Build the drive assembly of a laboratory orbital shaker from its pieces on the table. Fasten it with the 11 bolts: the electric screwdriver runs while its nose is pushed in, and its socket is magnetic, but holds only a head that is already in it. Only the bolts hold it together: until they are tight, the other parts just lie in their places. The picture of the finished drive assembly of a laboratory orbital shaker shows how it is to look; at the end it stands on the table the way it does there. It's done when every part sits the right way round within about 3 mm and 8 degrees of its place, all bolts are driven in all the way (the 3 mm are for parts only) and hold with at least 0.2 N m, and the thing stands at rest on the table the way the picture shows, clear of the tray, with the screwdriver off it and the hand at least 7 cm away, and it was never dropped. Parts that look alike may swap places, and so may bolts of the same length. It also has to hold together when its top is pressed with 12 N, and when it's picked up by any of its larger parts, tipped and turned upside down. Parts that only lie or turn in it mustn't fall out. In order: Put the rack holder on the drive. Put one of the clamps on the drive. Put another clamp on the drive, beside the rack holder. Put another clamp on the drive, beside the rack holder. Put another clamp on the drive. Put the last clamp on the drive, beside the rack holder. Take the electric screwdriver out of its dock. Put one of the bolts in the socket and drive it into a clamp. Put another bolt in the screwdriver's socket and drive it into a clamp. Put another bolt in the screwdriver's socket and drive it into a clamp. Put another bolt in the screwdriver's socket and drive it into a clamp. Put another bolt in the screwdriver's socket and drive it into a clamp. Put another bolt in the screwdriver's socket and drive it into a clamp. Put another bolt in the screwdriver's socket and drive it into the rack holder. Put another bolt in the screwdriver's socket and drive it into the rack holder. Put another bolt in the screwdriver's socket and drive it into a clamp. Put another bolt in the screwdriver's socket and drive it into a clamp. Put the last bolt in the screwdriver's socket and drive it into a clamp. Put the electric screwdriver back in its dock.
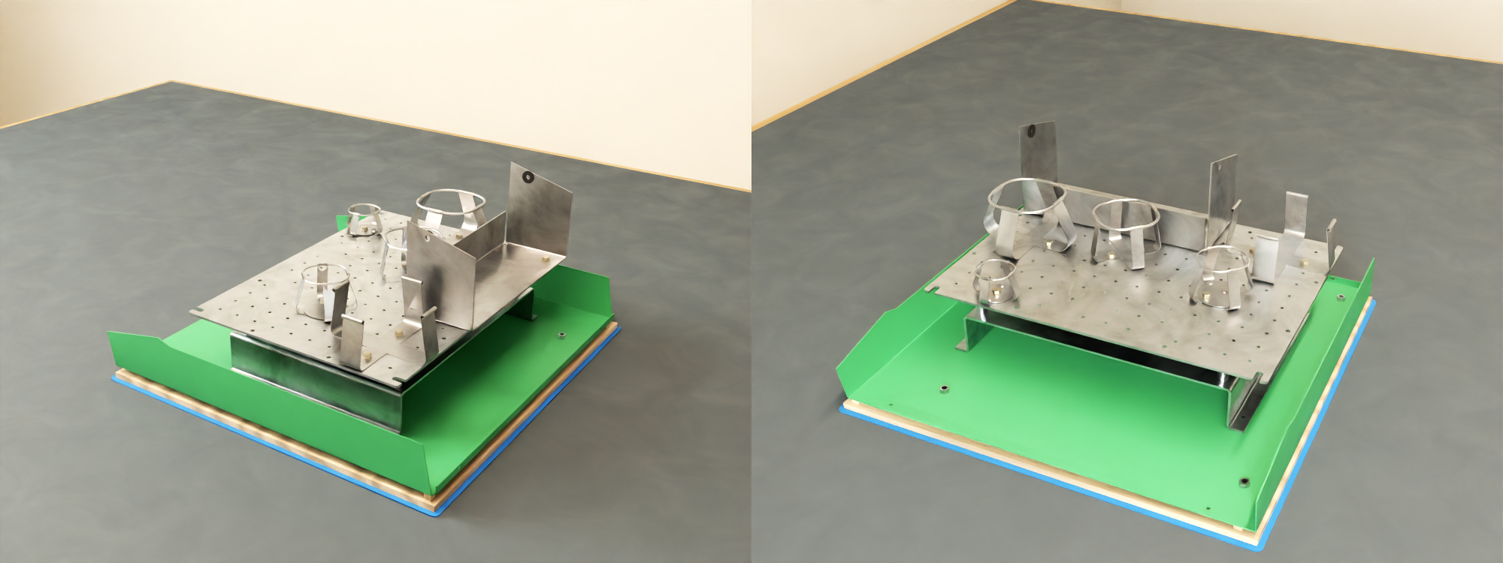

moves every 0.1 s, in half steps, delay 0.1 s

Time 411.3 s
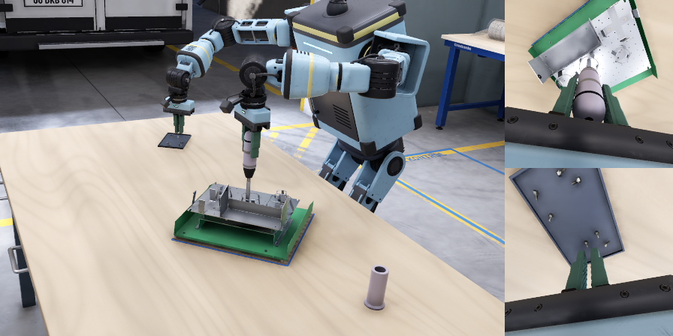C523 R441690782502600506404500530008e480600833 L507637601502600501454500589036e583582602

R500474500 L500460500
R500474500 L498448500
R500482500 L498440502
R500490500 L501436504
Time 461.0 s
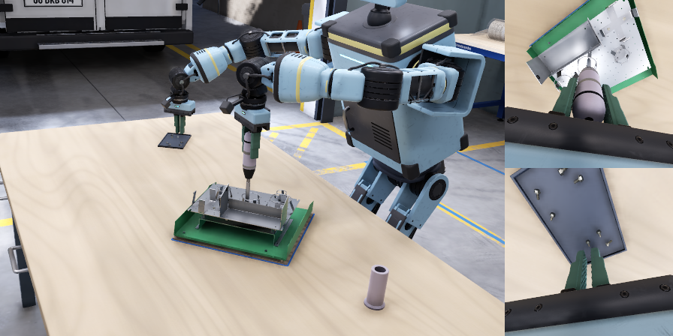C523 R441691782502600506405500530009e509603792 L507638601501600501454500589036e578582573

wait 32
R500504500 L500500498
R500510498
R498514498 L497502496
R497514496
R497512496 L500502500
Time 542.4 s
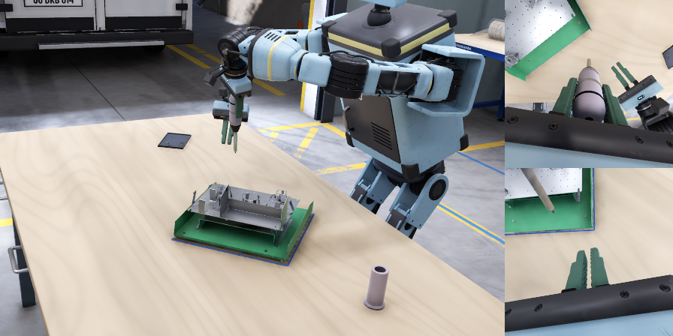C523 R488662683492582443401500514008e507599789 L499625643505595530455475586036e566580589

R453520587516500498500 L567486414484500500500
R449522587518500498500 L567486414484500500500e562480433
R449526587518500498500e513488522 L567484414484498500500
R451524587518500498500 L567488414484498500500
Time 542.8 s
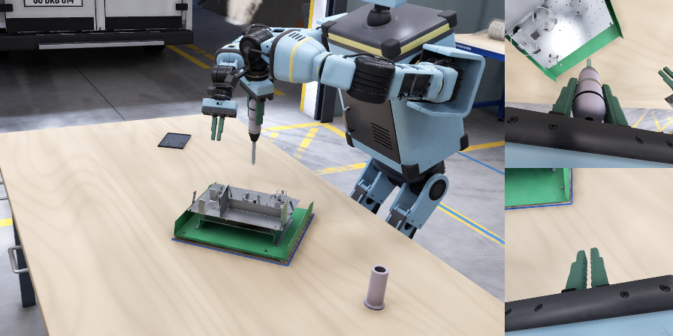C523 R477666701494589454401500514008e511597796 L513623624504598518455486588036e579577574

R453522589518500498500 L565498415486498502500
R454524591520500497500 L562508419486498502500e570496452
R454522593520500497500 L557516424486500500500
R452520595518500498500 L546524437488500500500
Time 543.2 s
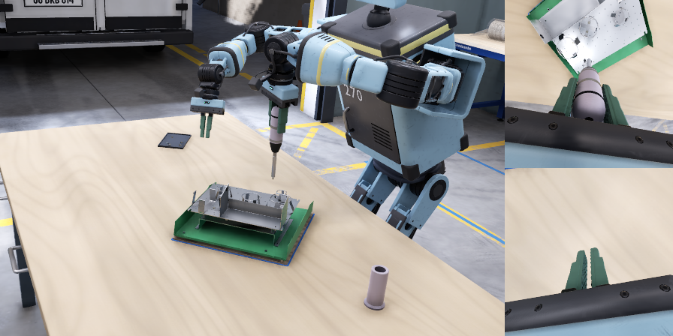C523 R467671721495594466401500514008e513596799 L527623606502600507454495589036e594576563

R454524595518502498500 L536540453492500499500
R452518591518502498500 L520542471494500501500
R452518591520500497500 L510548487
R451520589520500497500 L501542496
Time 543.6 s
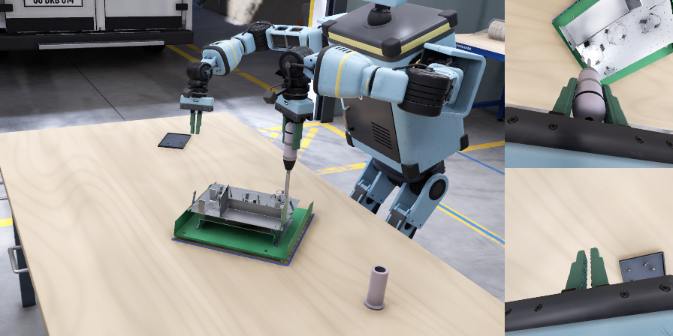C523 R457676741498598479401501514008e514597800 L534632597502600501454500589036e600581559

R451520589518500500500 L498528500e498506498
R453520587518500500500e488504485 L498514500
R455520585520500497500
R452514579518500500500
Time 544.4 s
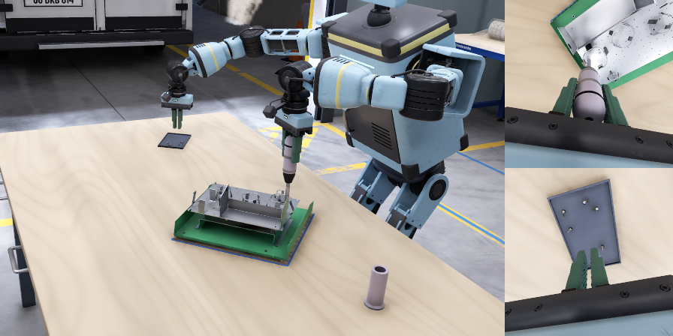C523 R438684776501600503401501514008e507602789 L533638597502600501454500589036e600581559

R488526518
R493528507502500500500
R496522503
R498512502
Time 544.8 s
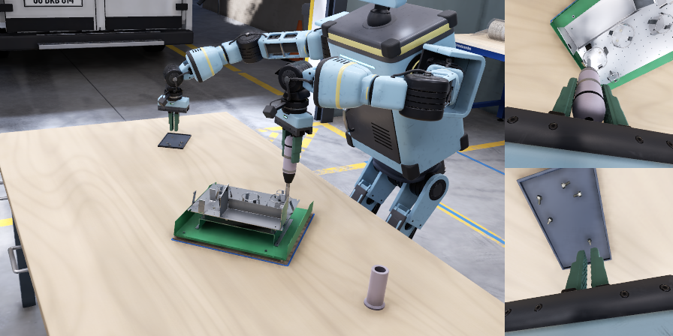C523 R435689780502600506401501514008e505605785 L533638597502600501454500589036e600581559

R500506502
hold
hold
hold
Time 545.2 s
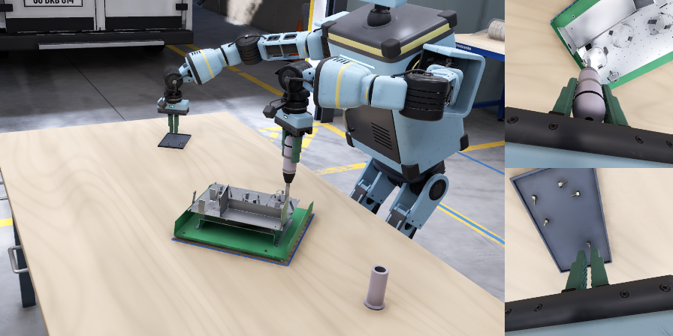C523 R435691780501600506401500514008e505606785 L533638597502600501454500589036e600581559

hold
hold
hold
hold
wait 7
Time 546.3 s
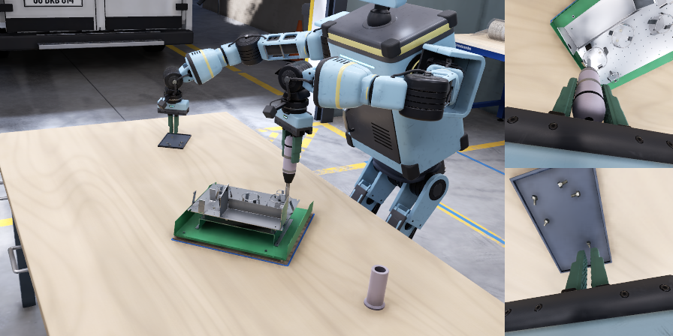C523 R435690780501600506401500514008e505606785 L533638597502600501454500589036e600581559

hold
hold
hold
hold
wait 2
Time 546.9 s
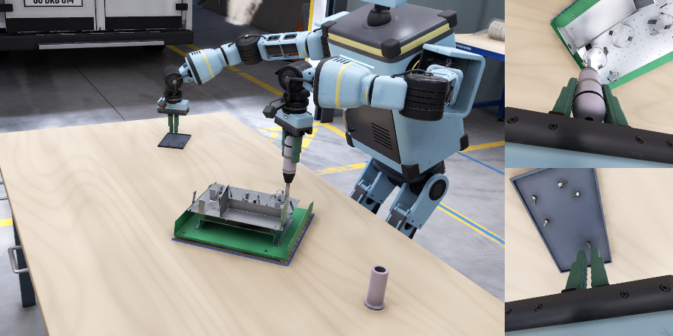C523 R435690780501600506401500514008e505606785 L533638597502600501454500589036e600581559

hold
hold
hold
hold
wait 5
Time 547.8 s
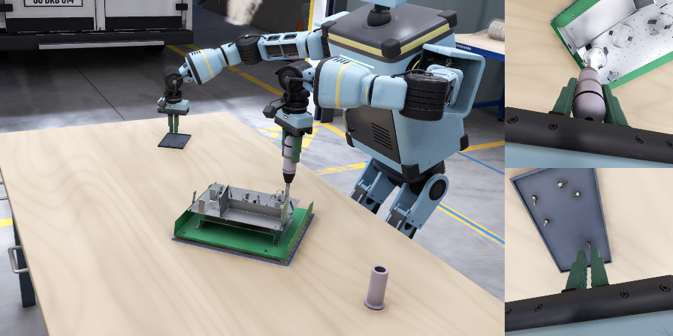C523 R435690780501600506401500514008e505606785 L533638597502600501454500589036e600581559

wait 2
R498506502 L500500500
R498514502 L500502500
R498516500 L500502502
R496516501 L502502502
R498514500
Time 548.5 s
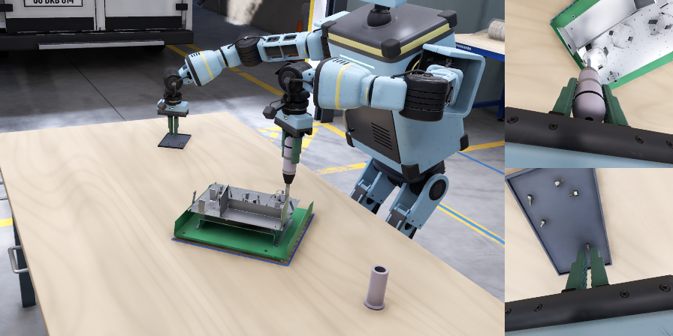C523 R435693780501600506401500514008e505608782 L533639597502600501454500589036e600582559

R500510500500500500503 L500502500
R500504498500500500503 L500502500
R500502500500500500497 L500502500
L500500500
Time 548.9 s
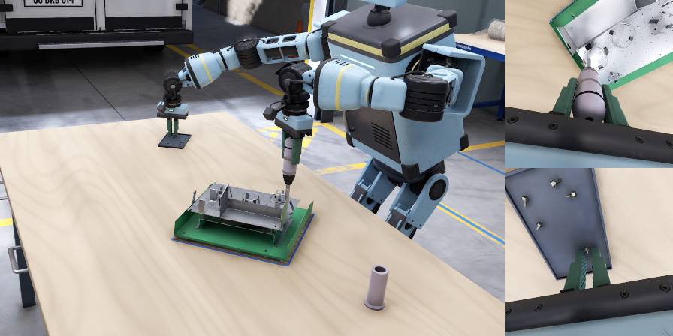C523 R435695780501600506401500514005e504609781 L534640597502600501454500589036e600582559

R502502500 L500500500
R502500498
R499500494
R499502494
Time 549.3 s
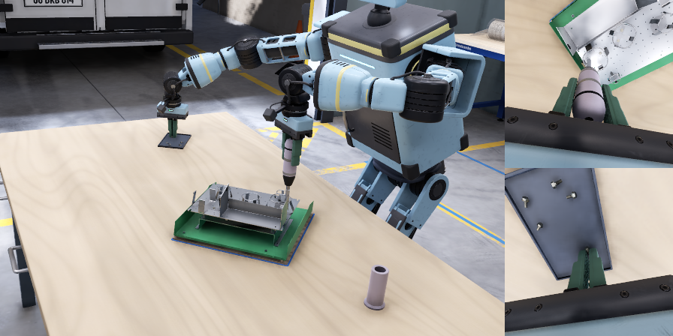C523 R435695780501600506401500514004e504609782 L534640597502600501454500589036e600582559

R499504496
R500504498500500500500
hold
hold
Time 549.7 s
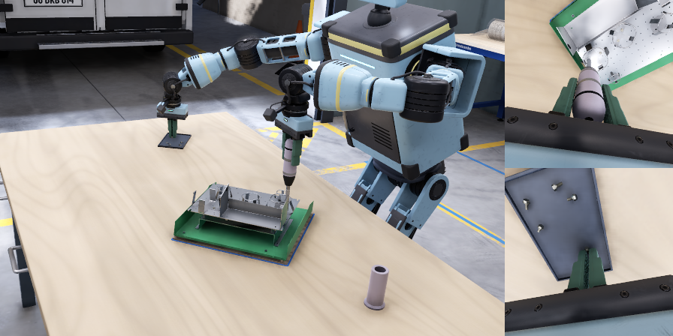C523 R435695779501600507401500514004e504609781 L534640597502600501454500589036e600582559

R500504498500500500495
hold
hold
hold
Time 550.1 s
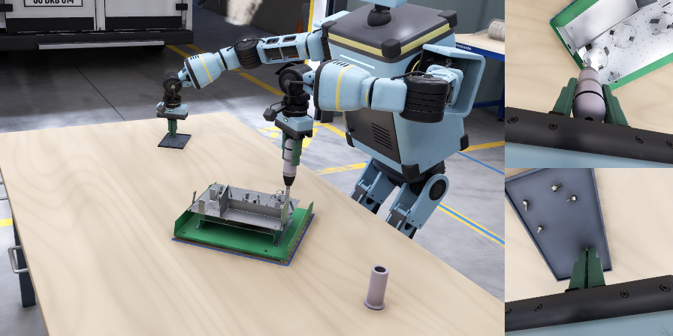C523 R434695779501600507401500514002e504609781 L534640597502600501454500589036e600582559

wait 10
L500500502
hold
L500502500
L500502500
hold
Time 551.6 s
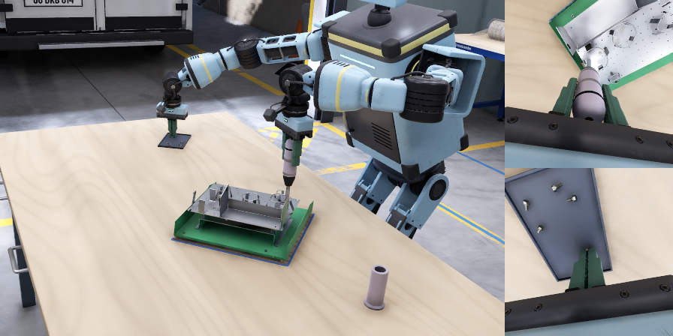C523 R434695779501600507401500514002e504609781 L534641597501600501454500589036e600583559

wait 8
L498498500
L498496500
L498494500
L498498500
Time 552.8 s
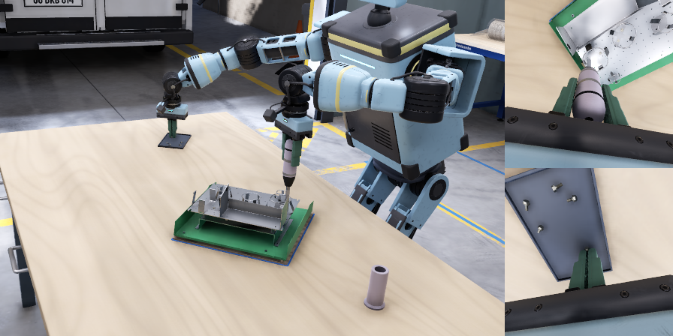C523 R434695779501600507401500514002e504609781 L534640597502600501454500589036e600583559

hold
L500502500
hold
L500500500
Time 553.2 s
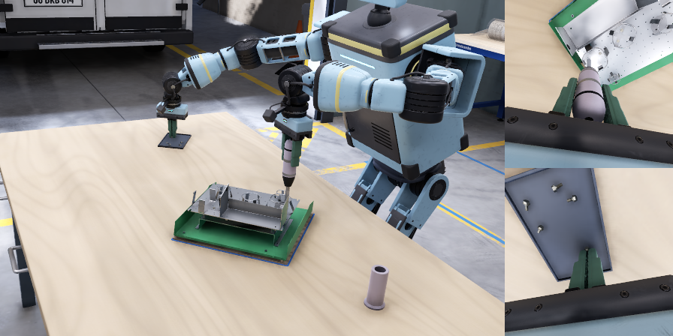C523 R434695779501600507401500514002e504609781 L533641597501600501454500589036e600583559

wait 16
R500498500 L498502500
R500488498 L498504500
R503480494498500500500 L498510500
R510478485496500501500 L500514500
R518482469492500501500 L500514500
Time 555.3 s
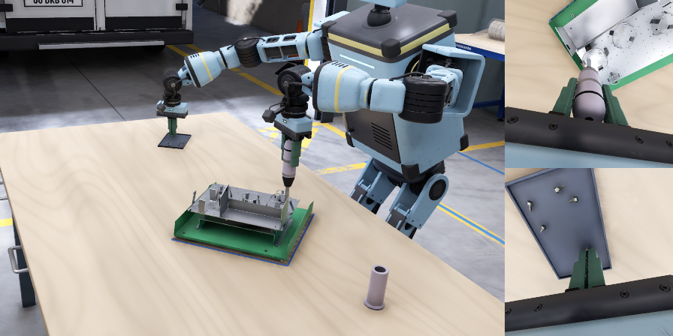C523 R435692778501600506401500514002e505606784 L533641597502600501454500589036e599583559

R524486450488500502500 L498516500
R531486431484500502500
R540482418480500503500e517478536
R548480409476500503500
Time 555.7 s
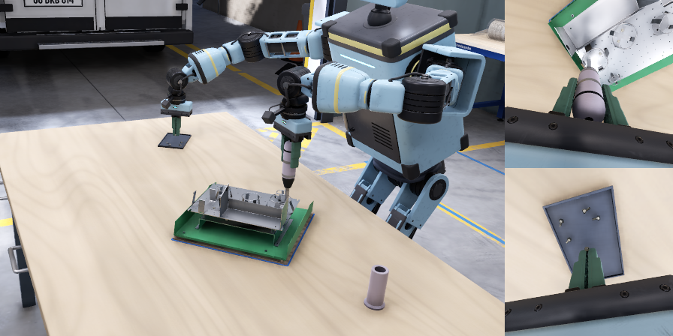C523 R441689766499600497401500514002e509602792 L533642597502600500454501589036e599583559

R554478404476500501500
R552480404476498501500
R550480403476498503500
R552480402476500503500
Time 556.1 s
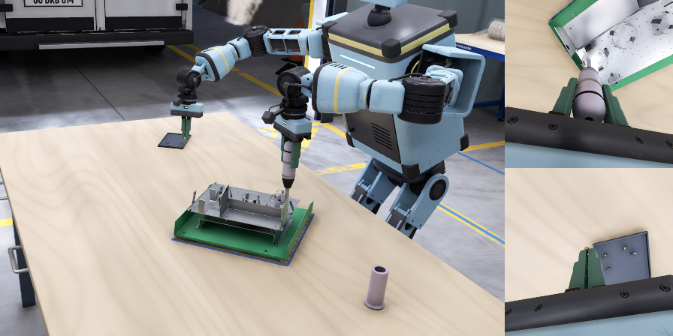C523 R452684746497598480401500514002e513600798 L533642597502600500454501589036e599584559

R552476404476500501500
R552476404476500501500e503494506
R552480402476500503500
R551480400476498503500
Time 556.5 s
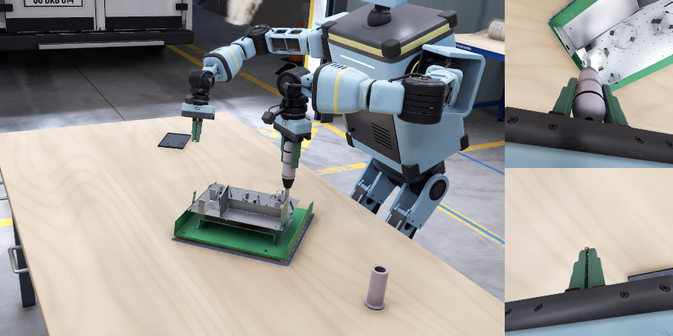C523 R464679725495593463401500514002e514599799 L533642597502600500454501589036e599584559

R553476398476498503500
R552474402476500503500
R548472407476500503500e488502483
R546474409476500503500
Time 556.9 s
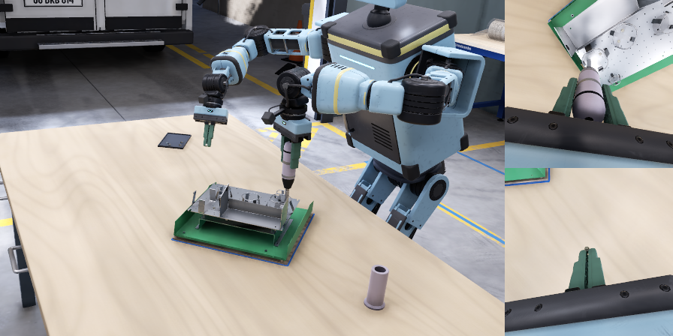C523 R475674704492585447401499514002e512601797 L533642597502600500454501589036e599584559

R546476407476498503500
R546478407476498503500
R545480411478500503500
R540482422480500503500
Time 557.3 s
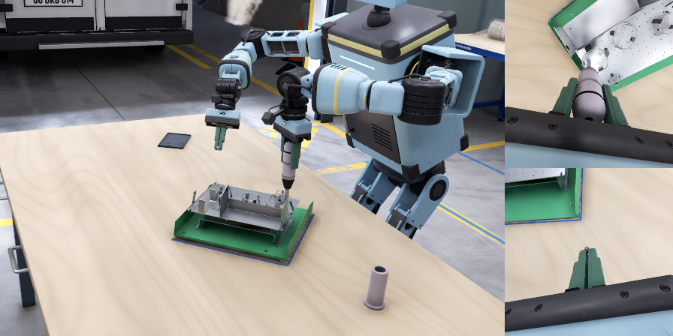C523 R485669684491574434401499513002e508604790 L533642597502600500454501589036e599584559

R534486437484500502500e488518471
R523488457488500502500
R513494474494500501500
R506498485
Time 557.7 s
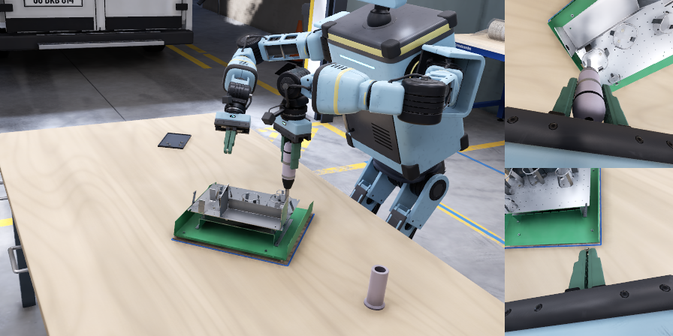C523 R491666672490567426401499513002e506608785 L533642597502600501453501588036e599584559

R499498494498500500500
R498500500
hold
hold
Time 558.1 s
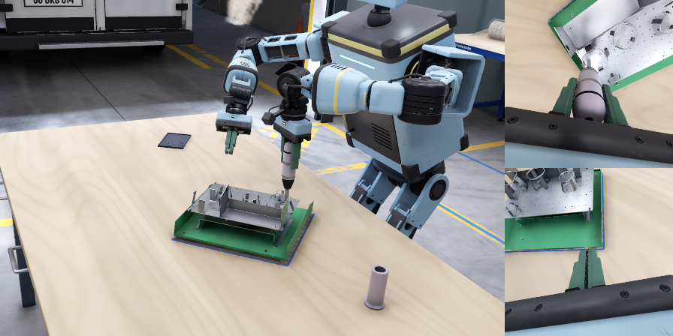C523 R492665671490566425401499513002e506608785 L533643597502600500454501589036e599584559

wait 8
L498502500
L498494502500500500500
L498482502
L500470502
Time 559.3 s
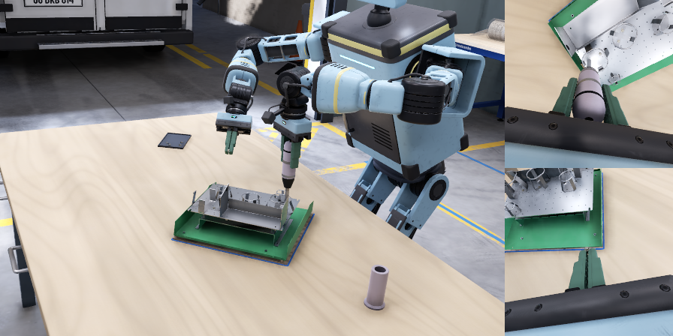C523 R492666671490566425401499513002e506608785 L533642597503600500454501589036e599583559

L499448504502500500500
L499438508502500500500
L486436520504500501500
L474442534506500501500
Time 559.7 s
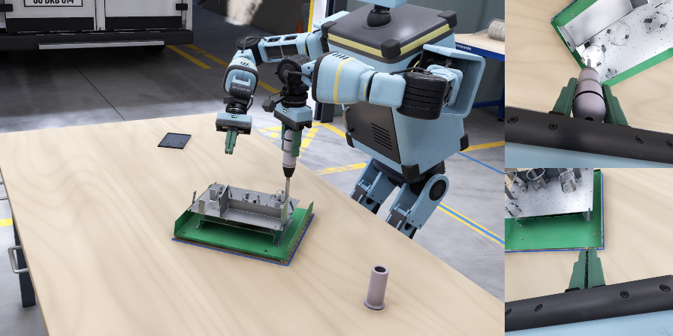C523 R492665671489566425401499513002e506608785 L533631599502600502454500589036e598579560

L460456548510500499500e455478528
L447468557512500498500
L440478568514502498500
L440484577514502500500
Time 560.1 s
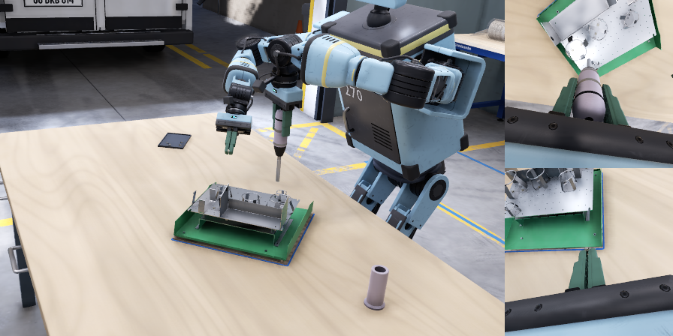C523 R492665671489566425401499513002e506608785 L523622610503600509454493589036e586576568

L440492579514502500500e438502551
L438498581516502498500
L436504581516500498500
R500502500 L434510581516500500500e442514564
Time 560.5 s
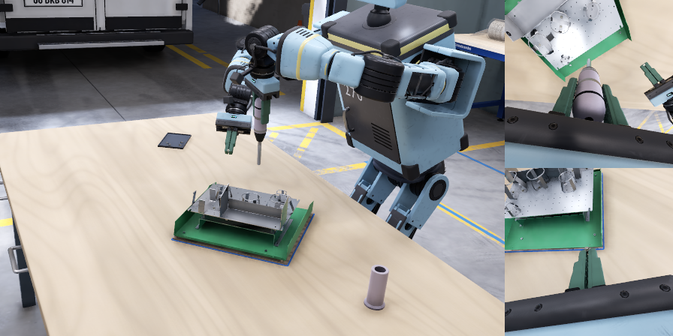C523 R492665671489566425401499513002e506608785 L510621627505598521455484588036e572578580

L434506583516502500500
L438504581516502500500
L443502572514500500500
L448502561512500500500
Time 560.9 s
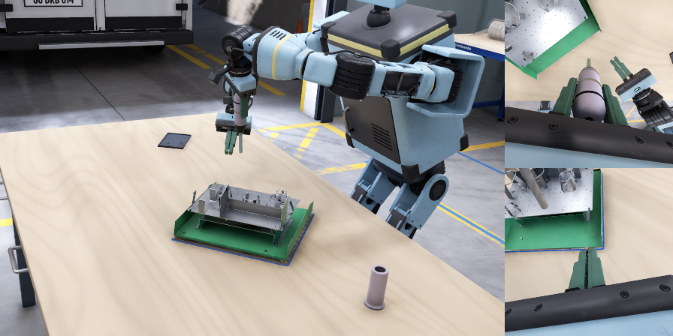C523 R492665671489566425401499513002e506608785 L496623645506595532456474586036e561581597

L460504548508500501500
L478510533504500499500
L490514519502500500500
L499512508e498502502
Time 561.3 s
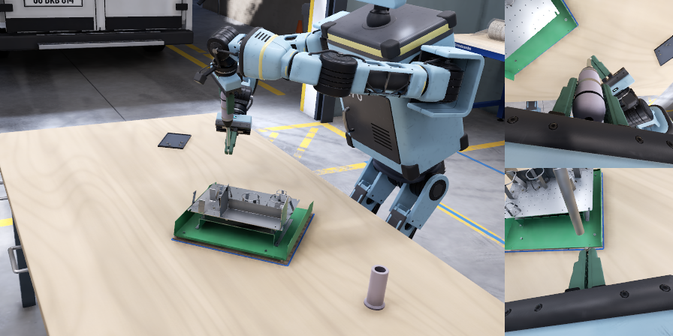C523 R492666671490566425401499513002e506608785 L489624654507593537456470584036e556583606

L500508502
hold
hold
hold
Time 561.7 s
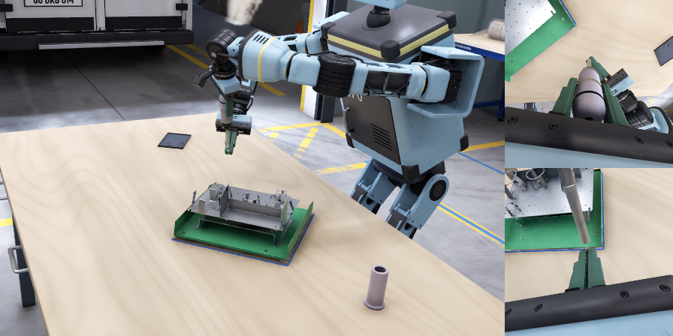C523 R492665671490566425401499513002e506608785 L489626655507593537456470584036e556583606

hold
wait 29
L502498500
L502502500
L502506502
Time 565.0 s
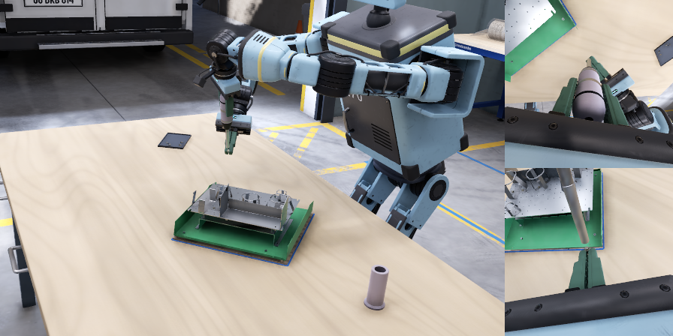C523 R492666671490566425401499513002e506608785 L489626655507593537456470584036e557583606

L503506504
R500498500 L503504504
L502504502
L500504502
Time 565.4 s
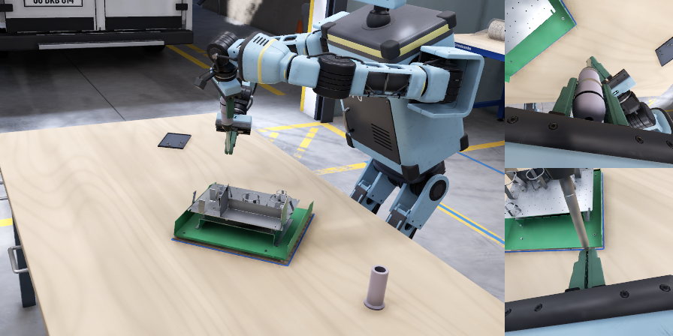C523 R492665671490566425401499513002e506608785 L490628655507593537456470584036e557584605

L500502502
L500502502
hold
L500500500
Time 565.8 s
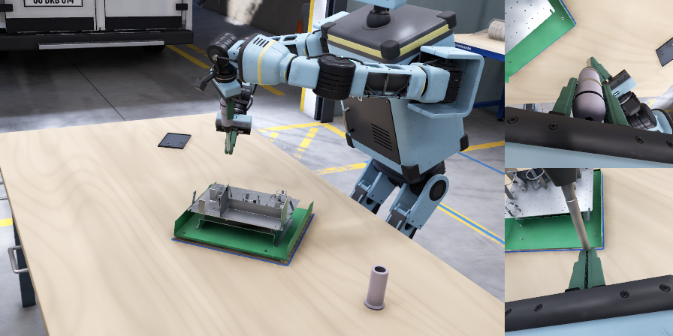C523 R492665671490566425401499513002e506608785 L489629656507593537456470584036e557585605

L500500502
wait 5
L500502502
L500506502
L501508504
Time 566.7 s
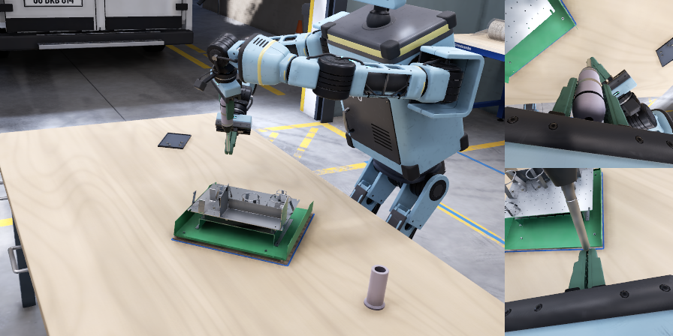C523 R492666671490566426401499513002e506608785 L489629656507593537456470584036e556585606

L501508504
L501506506
L501506506
hold
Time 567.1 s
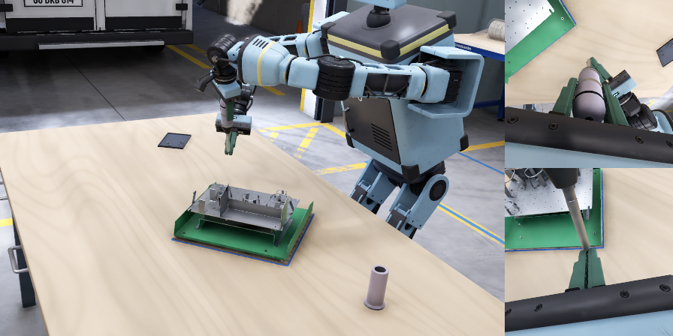C523 R492666671490567426401499513002e506608785 L489630656507593537456470584036e556585606

hold
L501504504
hold
L500500502
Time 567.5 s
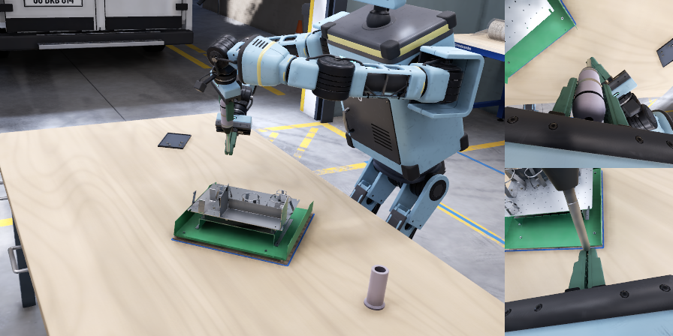C523 R492666671489566426401499513002e506608785 L489630657507593536456470584036e556585606

L500496500
L500494498
L502494498
hold
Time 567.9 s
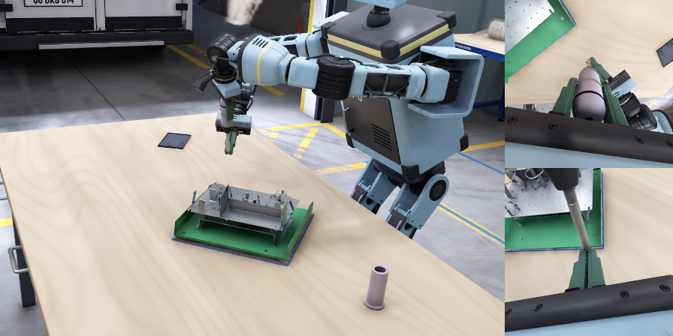C523 R492665671490566426401499513002e506608785 L489629656507593536456470585036e556585606

L500498500
hold
hold
hold
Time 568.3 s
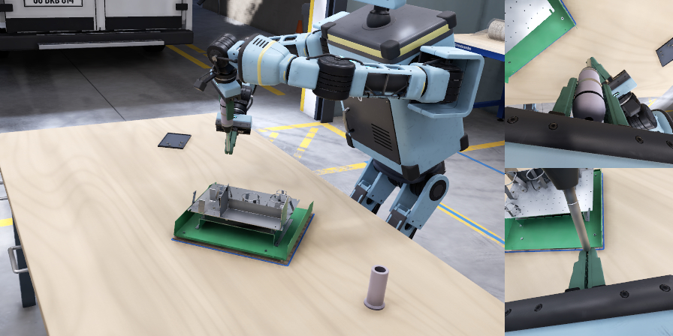C523 R492665671490566425401499513002e506608785 L489629656507593537456470584036e556585606

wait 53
R500502500500500500514
R500502500500500500510
hold
hold
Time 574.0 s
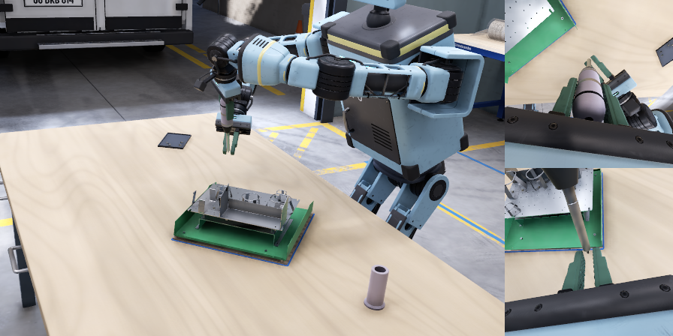C523 R492666671490566425401499513012e506608785 L489629656507593537456470584036e556585606

hold
hold
R501496504 L500494498
R501490508 L499488496
R498484516500500500497 L503482490
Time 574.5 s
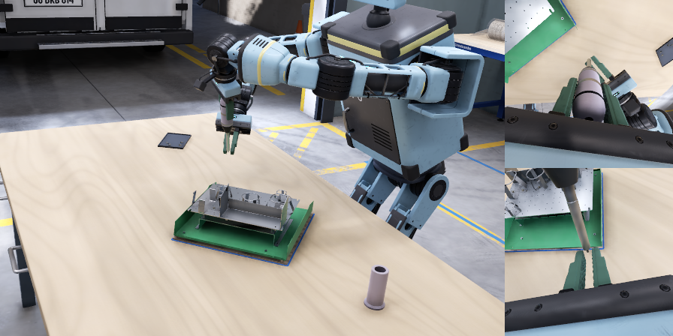C523 R492665671490566425401499513012e506608786 L489628656507593537456470584036e556585606

R495482525502502498500 L507480479
R490488534505504495500 L515482464496500501500
R481500539509508491500 L525488446492500501500e524484452
R466512549512514484500 L535492427490500501500
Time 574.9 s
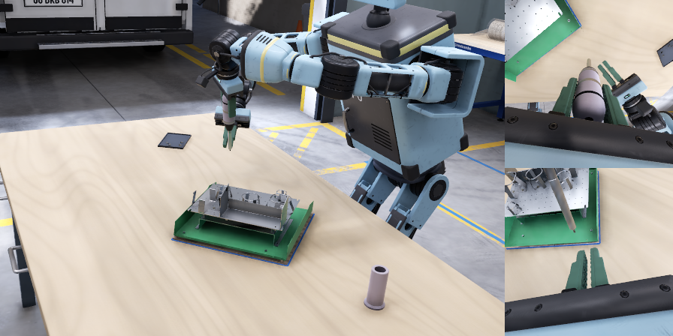C523 R489663678490569428401502517007e508604791 L492625648506594534456472585036e559582599

R456518560515518478500 L547492413490500501500
R447522574519522475500e509480519 L552494404488498500500e550486423
R443522584521526473500 L550492403486498500500
R441522588523528475500 L546490403486500500500
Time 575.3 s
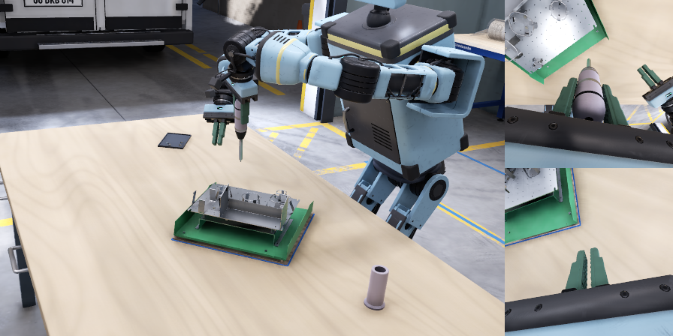C523 R478667694492579439407517534007e511600795 L503624628505597525455480587036e570580583

R443524588523528475500 L544488403488500502500e553486445
R441526587525528477500 L544488403488498502500
R441526585525530478500 L546492403486498502500
R441528587525532478500 L545500401486500500500
